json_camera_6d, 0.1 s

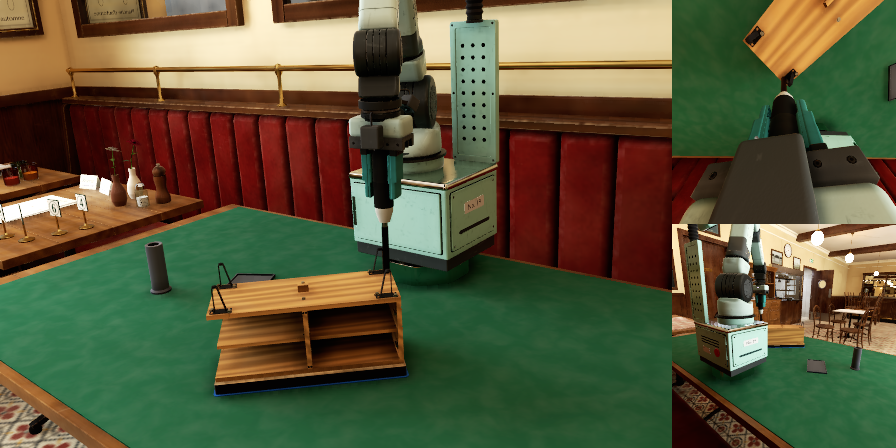R 79 -58 1126, 6 95 31, -88 -10 46, 33. Camera 573, -8 -95 -30
{"arm": {"position": [0.079, -0.058, 1.126], "rotation": [-0.471, 0.300, -0.829, -0.880, -0.097, 0.465], "gripper": 0.033}}

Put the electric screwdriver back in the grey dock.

{"arm": {"position": [0.080, -0.068, 1.123], "rotation": [-0.471, 0.301, -0.829, -0.880, -0.097, 0.465], "gripper": 0.000}}
